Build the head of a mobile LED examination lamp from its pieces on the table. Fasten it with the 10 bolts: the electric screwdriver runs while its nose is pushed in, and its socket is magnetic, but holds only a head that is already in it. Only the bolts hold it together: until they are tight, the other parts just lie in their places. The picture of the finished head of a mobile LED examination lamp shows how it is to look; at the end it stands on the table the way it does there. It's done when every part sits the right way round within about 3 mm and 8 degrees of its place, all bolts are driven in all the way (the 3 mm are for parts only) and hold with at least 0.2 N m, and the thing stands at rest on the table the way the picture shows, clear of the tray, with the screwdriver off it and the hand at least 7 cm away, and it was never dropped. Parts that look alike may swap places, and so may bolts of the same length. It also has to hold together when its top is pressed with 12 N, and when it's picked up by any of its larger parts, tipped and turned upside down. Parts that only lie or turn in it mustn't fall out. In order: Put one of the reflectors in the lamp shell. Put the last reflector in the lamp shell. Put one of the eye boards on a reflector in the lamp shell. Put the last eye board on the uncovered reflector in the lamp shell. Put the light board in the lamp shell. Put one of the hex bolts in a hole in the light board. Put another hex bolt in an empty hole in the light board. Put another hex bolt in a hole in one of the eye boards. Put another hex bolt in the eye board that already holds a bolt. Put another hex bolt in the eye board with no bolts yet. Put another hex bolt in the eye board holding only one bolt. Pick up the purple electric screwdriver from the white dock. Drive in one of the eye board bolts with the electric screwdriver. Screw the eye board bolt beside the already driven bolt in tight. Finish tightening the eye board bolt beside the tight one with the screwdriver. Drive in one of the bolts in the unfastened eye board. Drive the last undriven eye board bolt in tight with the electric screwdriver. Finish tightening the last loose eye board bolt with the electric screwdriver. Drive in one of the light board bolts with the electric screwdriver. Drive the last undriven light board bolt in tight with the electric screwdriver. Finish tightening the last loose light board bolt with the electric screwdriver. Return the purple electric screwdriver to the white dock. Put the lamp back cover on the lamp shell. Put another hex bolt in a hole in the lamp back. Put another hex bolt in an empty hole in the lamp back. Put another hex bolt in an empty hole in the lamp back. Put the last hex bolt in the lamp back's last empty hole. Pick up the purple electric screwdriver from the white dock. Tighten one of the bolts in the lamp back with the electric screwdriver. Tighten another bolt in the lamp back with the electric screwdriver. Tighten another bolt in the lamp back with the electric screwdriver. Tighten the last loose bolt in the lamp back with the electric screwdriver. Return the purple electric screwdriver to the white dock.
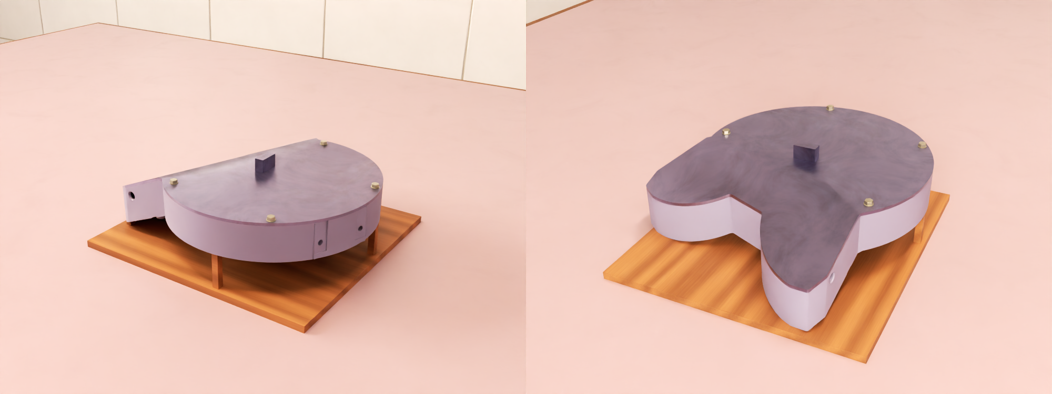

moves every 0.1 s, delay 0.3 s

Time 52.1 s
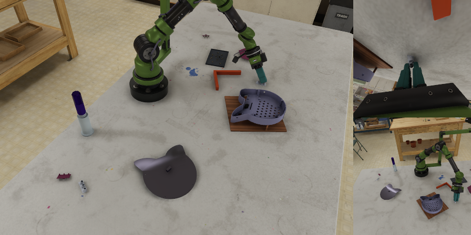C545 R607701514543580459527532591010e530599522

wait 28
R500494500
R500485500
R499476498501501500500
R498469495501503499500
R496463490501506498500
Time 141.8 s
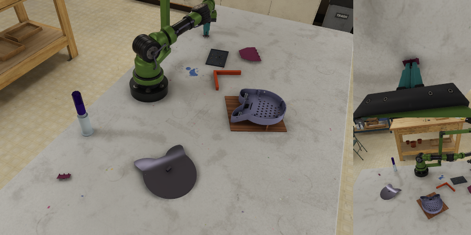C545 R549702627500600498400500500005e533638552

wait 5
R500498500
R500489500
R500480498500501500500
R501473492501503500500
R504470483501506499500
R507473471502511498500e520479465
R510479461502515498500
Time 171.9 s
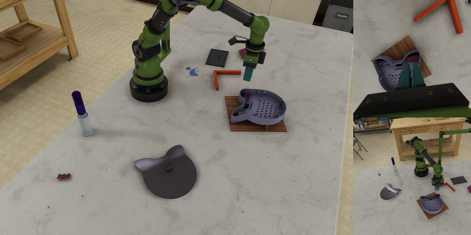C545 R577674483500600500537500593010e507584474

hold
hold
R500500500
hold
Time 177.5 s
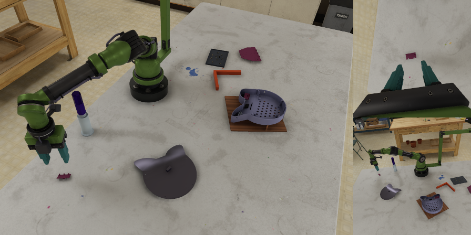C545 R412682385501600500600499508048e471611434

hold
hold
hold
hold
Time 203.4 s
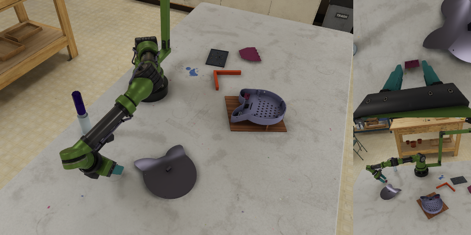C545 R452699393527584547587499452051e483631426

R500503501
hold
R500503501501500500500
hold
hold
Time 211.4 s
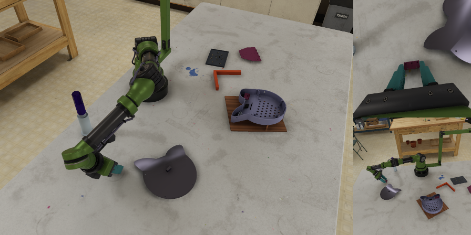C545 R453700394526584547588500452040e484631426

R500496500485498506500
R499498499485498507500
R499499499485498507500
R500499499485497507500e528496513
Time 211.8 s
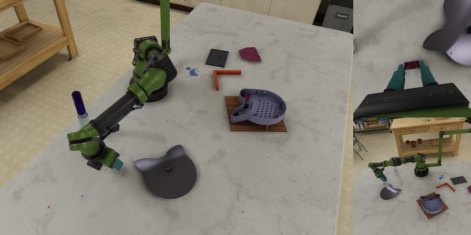C545 R453696394520592534589498454040e494625429

R500499499485495507500
R499499498486494507500
R499498498487493506500
R501498498486492505500e518496513
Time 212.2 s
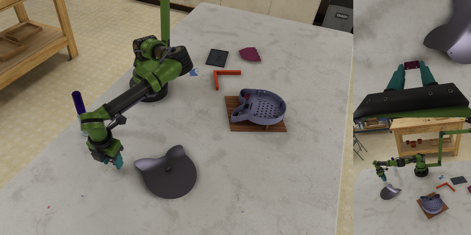C545 R453696394510599512590496458040e506622435

R501498498485493504500
R500499499484495504500
R500499499484497504500
R500499499484497504500
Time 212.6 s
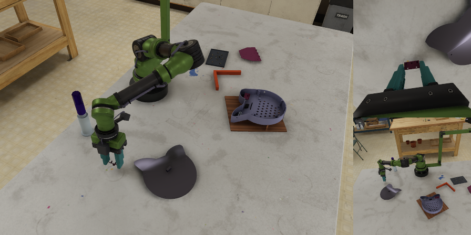C545 R453695393500599488595497470040e515620441

R500499499484497505500e514502511
R500500499484498505500
R500500499484499505500
R500501499484499504500
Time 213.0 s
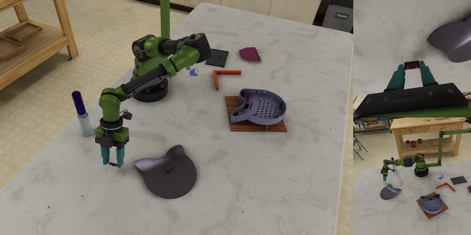C545 R453694392495593464597496476040e521617447

R500502499484499504500
R500506499485499505500
R501511499488499504500
R501512499492499502500
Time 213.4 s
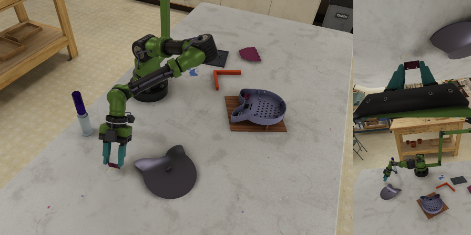C545 R453695392489581442598498478040e527620451

R500510500
R500507501
R500504503
R500503504
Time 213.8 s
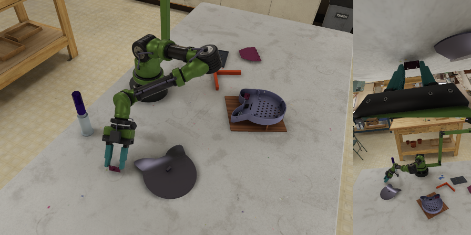C545 R453699392486571431598500480040e531630451

R499503504
R500503504
R500503504
R500502504502500500500
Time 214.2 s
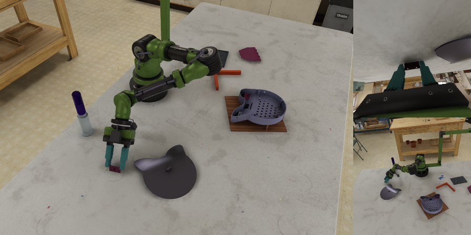C545 R453700393486570430598499480040e532631451

R500502504503500500500
R501502504508501498500
R501502503513501497500
R501502502516500497500
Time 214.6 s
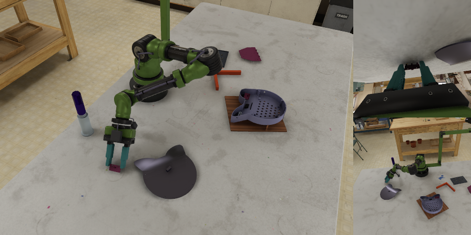C545 R453701394486571431598500480040e532632451

R501502502517499497500
R501502503517500496500
R501502503517500496500
R501502502517500497500
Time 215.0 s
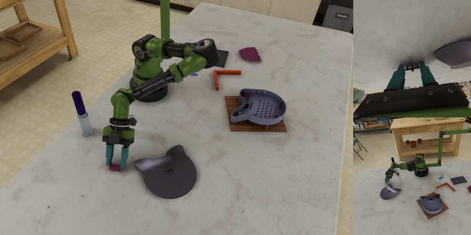C545 R454701396488582444598500480040e529624450

R501503502517500497500
R501504502517500496500
R501504502517500496500e487506486
R500504502512500498500
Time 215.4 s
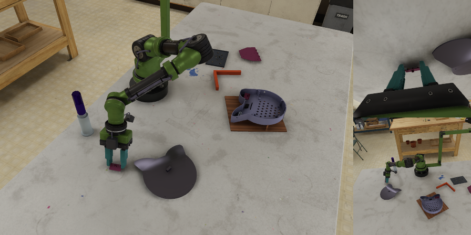C545 R454702397494595470598500480040e523619448

R500503501505500499514
R500503501501499500512
hold
R500503501500500500500
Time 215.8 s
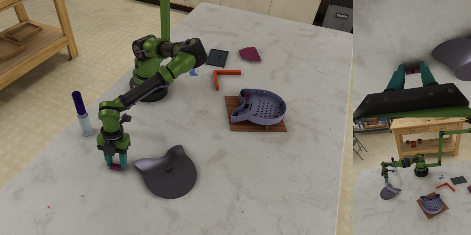C545 R454702397498599489598500479040e517620443

hold
hold
hold
hold
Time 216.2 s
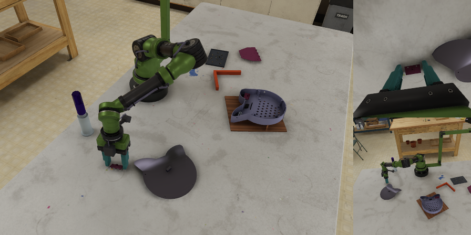C545 R454703398498599490598500480052e517620443

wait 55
R500495500
R500487500500500500463
R500479501498500500500
R500474502495500501500
R500474504491500502500e510484519
R501476508486500503500
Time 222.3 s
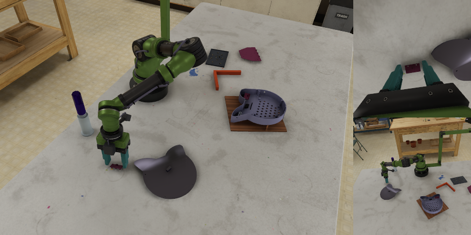C545 R454700398498599490598500480052e517618443

R502477509484500503500
R503477509484500503500
R502489504487500503500
R500508497493500502500
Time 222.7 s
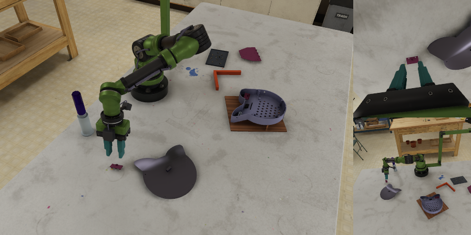C545 R454689400495597476598500480025e521611452

R498518493497500501500
R498517492e500513487
R499511494
hold
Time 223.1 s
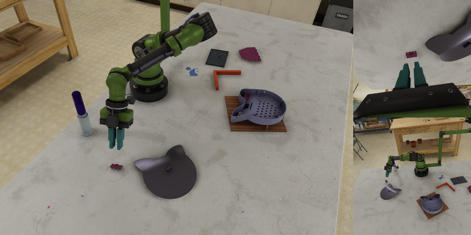C545 R455685401492591458598500480015e525607459

hold
hold
hold
hold
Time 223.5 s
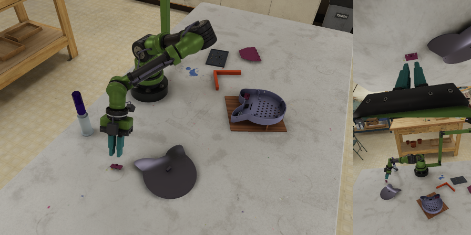C545 R455690399491590457598500480015e525611455

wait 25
R499506497
R498514494
R498518493
R499519494
R499516495
R499513497
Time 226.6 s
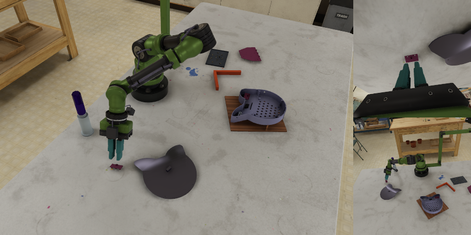C545 R454694397491590458598500480015e524613453

R499509498
R500505498
R500503499
R500503499
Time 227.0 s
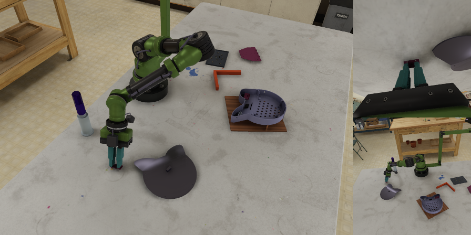C545 R454700395491590457598500480015e523617449

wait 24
R501501499
R501500499
R501499499
hold
hold
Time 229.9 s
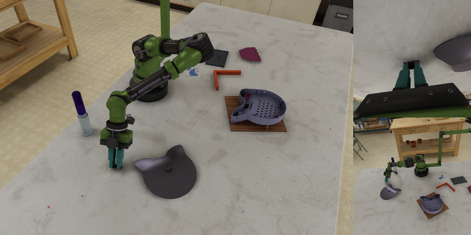C545 R453702395491590457598500480015e523618449

R500500500500500500485
hold
hold
hold
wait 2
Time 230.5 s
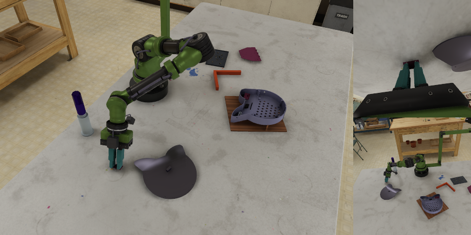C545 R454701395491590457598500480015e523618449

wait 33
R500498500
R500491500
R501483500e501492507
R506476498500502498500
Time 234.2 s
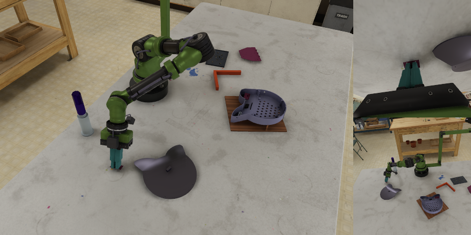C545 R454701395491590457598500480005e523618449

R513472495501504496500
R525475490502507493500
R536480486502511491500e513500515
R542486485502513489500
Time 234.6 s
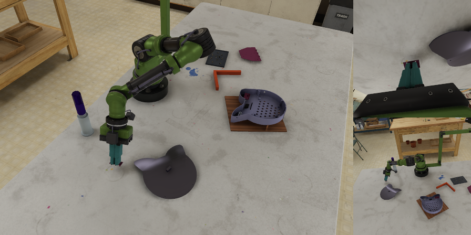C545 R455695394492590457598499479005e524614452

R545491486503513489500
R546494490504513490500e515510512
R546495495505514490500
R546495499505515490500
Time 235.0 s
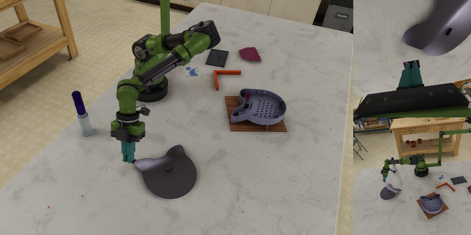C545 R469685389497592461593487464005e529613459

R546495503505515491500
R547496507505514492500e515509519
R548496511506514492500
R548496513506515493500
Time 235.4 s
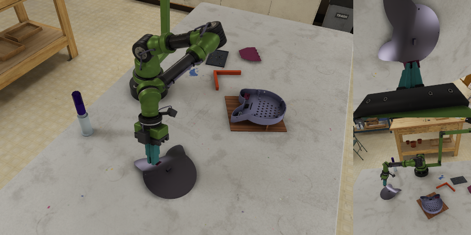C545 R487683386503594467582479447005e535616465

R547496515506515494500e513510522
R547495518507515494500
R546494520507516495500
R544494522507516496500
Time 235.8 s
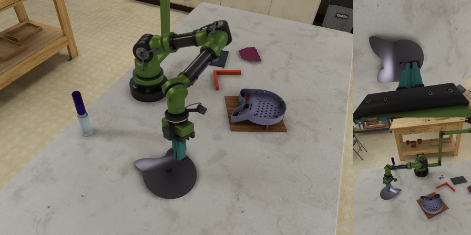C545 R510681390508596474563475426005e542620474

R543495524507516496500e509510522
R542495526507516497500
R540496528506516498500
R539495531506516499500
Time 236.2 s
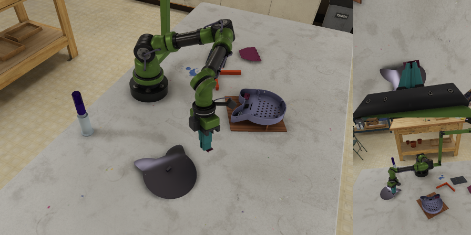C545 R531678399510598482542479412005e546623484

R537495534506516500500e504509525
R534494537506516500500
R530494540506517500500
R525494542506517501500
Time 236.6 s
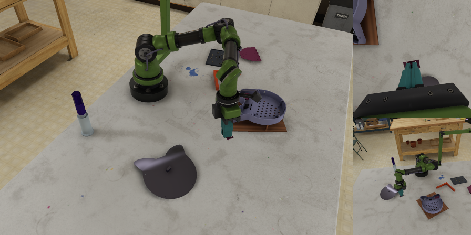C545 R549676411509599489518487402005e550627495

R519495544505516502500e499507530
R514497546504516503500
R510501546504516503500
R506507542503514503500
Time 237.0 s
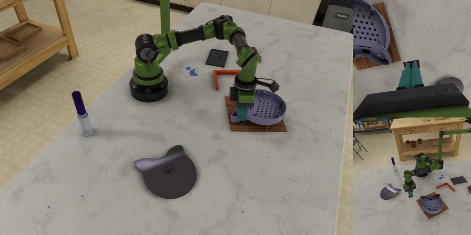C545 R562674429507600495493496400005e550630507

R503514536503511502500
R501521524502507502500
R501524513501504501500
R500522505
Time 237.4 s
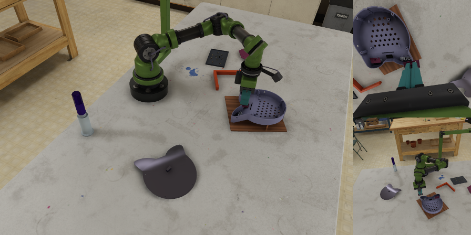C545 R567674448502600499470500405005e549635522

R500517501e501518501
R500510499
R500503499
hold
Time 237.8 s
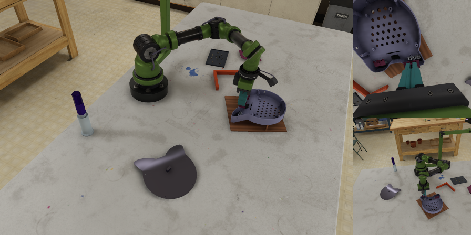C545 R568684456500600501463501407005e548643528

hold
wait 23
R500503500
R499511499
R498516498500501500500
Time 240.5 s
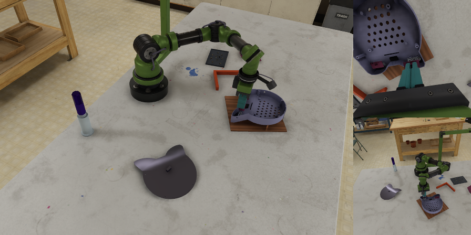C545 R568686455500600501463501407005e548646528

R499517496
R500515496
R500510497
R500506499
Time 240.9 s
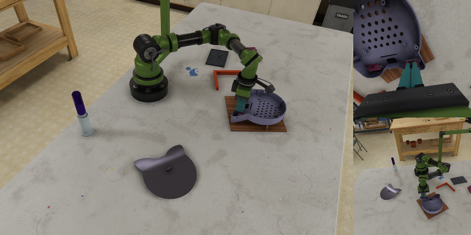C545 R568691455501600501462501407005e548649528

R500504499
R500503499
hold
hold
